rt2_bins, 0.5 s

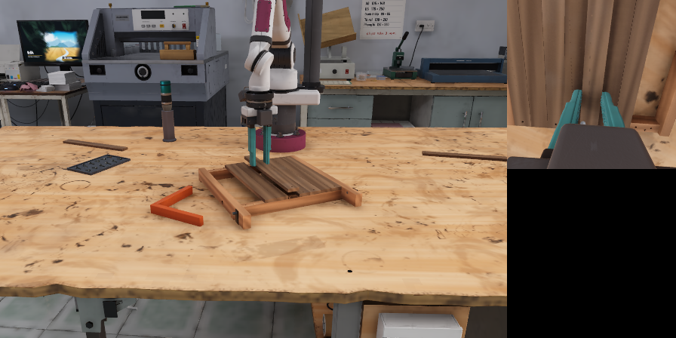R 336 -58 57, 0 0 -100, 42 -91 0, 26. Camera 1349 -32 384, -94 -4 -33, -4 100 -1

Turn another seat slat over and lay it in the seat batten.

0 129 128 125 119 123 129 191
